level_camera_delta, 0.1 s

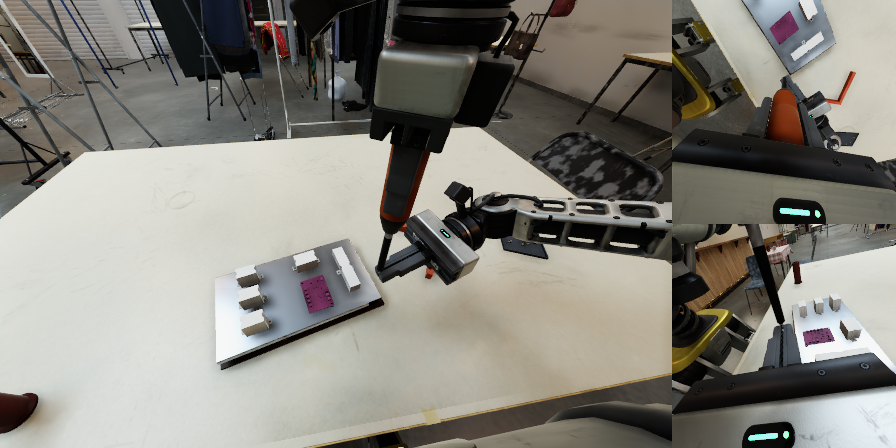R 77 304 189, -90 21 -39, -40 0 92, 2. L 67 141 184, 0 100 1, 45 0 89, 34. Base. Head -8 46. Camera 451, 0 72 69, 100 0 0

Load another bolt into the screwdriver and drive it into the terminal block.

R499499499500500500499 L500499500500500500466
